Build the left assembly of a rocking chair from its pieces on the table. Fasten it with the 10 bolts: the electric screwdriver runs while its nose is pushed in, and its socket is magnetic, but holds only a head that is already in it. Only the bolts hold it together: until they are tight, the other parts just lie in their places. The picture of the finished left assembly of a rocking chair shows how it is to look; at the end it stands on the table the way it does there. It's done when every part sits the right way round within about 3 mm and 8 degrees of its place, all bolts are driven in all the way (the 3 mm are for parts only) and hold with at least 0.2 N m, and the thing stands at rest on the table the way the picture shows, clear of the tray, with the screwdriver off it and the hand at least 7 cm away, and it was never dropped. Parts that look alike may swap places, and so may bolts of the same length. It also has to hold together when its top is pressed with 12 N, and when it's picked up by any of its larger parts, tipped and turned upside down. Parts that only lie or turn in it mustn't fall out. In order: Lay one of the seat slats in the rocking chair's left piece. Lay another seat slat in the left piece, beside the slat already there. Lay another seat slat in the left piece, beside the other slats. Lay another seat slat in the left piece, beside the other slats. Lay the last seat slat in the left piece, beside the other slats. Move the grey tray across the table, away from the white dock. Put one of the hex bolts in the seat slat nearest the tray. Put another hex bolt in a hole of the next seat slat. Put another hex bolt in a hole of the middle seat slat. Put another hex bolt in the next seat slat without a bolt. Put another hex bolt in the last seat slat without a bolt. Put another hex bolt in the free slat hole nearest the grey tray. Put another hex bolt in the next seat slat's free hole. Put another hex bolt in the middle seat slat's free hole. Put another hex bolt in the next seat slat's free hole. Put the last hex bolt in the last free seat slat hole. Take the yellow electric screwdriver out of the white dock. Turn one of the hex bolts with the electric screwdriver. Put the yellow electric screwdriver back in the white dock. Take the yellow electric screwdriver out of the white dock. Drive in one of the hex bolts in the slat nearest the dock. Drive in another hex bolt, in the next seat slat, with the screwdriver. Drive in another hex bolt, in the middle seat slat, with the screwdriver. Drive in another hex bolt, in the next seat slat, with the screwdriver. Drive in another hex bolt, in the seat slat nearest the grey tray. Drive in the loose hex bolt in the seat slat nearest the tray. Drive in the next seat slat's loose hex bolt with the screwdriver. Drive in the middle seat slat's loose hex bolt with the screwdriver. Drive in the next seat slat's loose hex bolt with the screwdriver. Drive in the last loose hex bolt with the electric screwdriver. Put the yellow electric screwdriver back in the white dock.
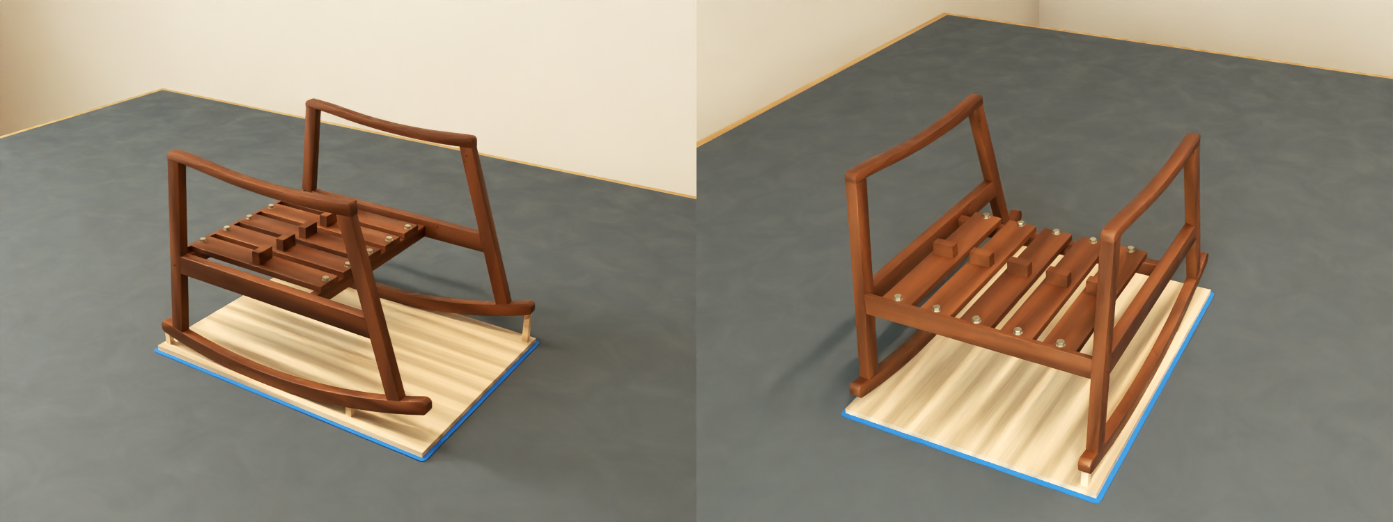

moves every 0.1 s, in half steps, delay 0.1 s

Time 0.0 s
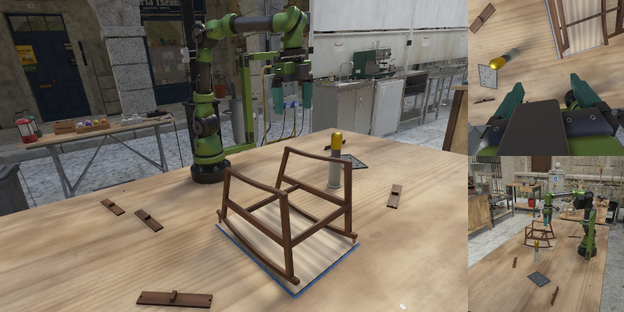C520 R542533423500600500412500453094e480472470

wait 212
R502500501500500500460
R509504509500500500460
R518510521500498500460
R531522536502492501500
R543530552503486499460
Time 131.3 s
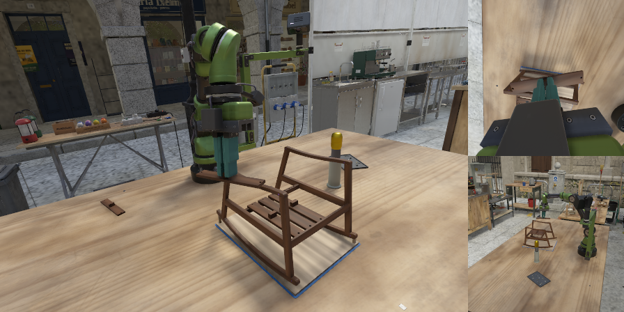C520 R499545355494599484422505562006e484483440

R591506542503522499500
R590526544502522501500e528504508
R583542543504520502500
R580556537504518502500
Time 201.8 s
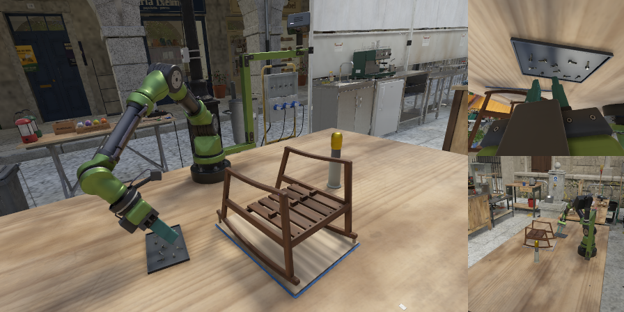C520 R455594371558580512453521586024e453503418

R513498493526546468500
R513498493526544466500
R511498492527542465500
R508502493523532469500
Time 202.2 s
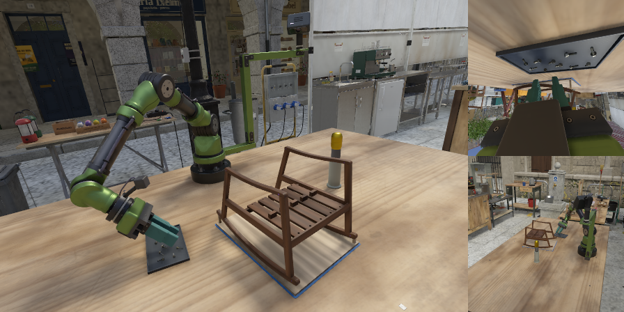C520 R457594369578562502490510599024e446509416

R507506495516522477500
R504506497509512487500
R500508500
hold
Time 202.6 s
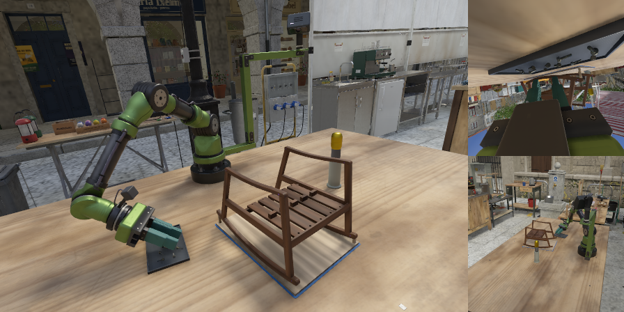C520 R458595368587550496505500600024e443513414

hold
hold
hold
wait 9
R500502500500502500486
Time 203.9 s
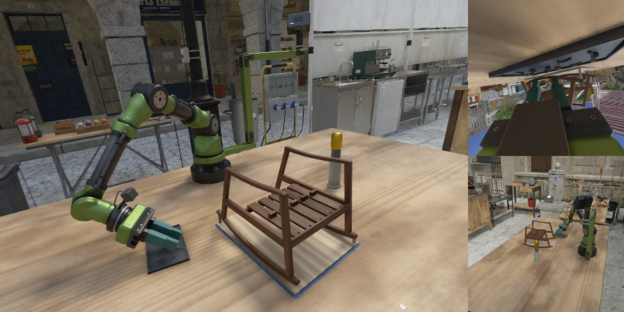C520 R458596368586550496505500600024e443513414

R500504504500504500500
R501506507500504500500
R500506504
R500506500500502500500
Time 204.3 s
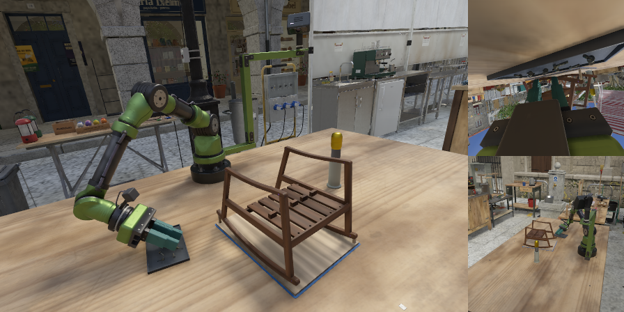C520 R459597369586550494507500600010e443512415

R500508500
R500508500
R500508500
R498508499
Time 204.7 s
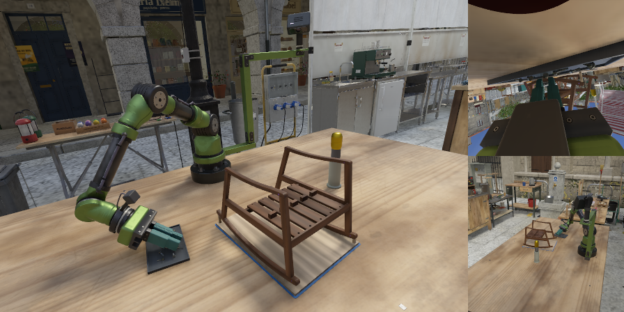C520 R459598369586550493508500600010e443513414

R498508499
R500506500
hold
R500502500500500500489
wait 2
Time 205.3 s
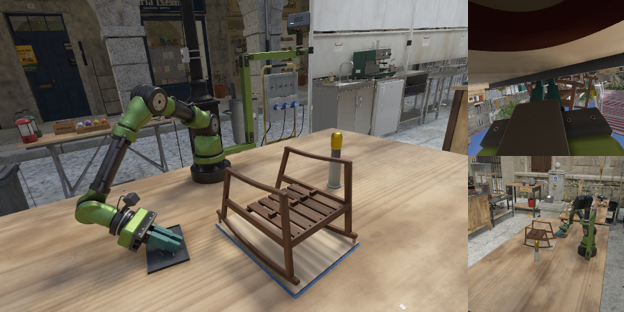C520 R458599369586550493508500600010e443514414

hold
hold
hold
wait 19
R500492500
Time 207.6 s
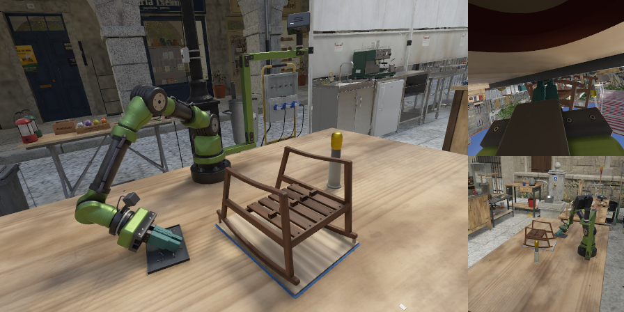C520 R458599369586550493508500600006e443514414

R500478500
R505454498499498502500
R514434494499496506500
R524420488498492512500
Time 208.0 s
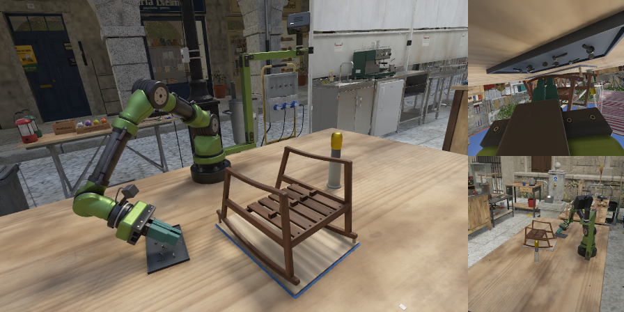C520 R460590368585552494506501600006e446508417

R535414484498486517500
R542416484497482523500
R547420484495480527500
R553424485493480530500
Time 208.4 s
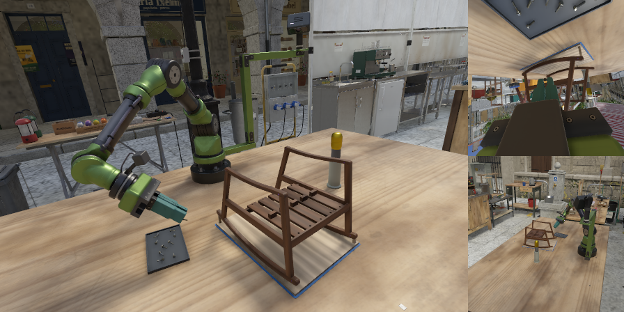C520 R468572365575566502494504600006e457496423

R557428485493480530500
R562432485493480530500
R565434484492480529500
R569438484491480531500
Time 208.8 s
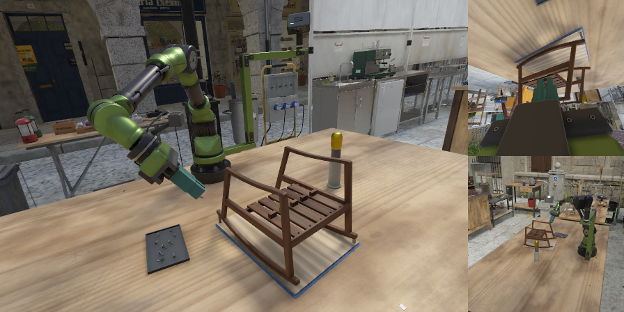C520 R482557361557582508478506597006e469489429

R573444486490482533500
R579454487489482535500
R583464487489482535500
R588476487487482534500
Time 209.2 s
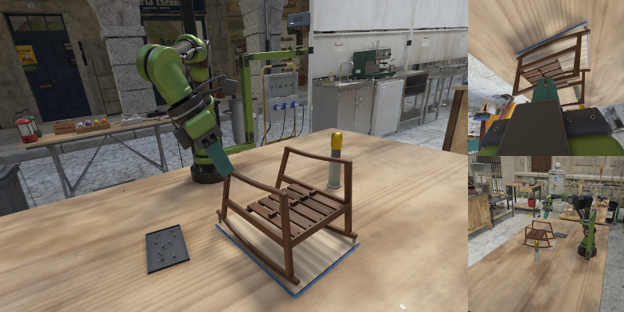C520 R499546358533594508463505593006e480488431

R591488486486484536500
R589508481484484539500
R583528475482484540500
R569548466480486539500
